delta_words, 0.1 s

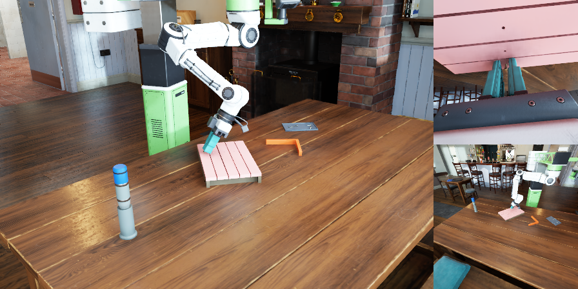R -52 570 1425, -51 85 -13, 25 1 -97, 13. Base. Camera 625, -1 36 93, 100 3 0

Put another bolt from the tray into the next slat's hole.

R right 0 B500500500
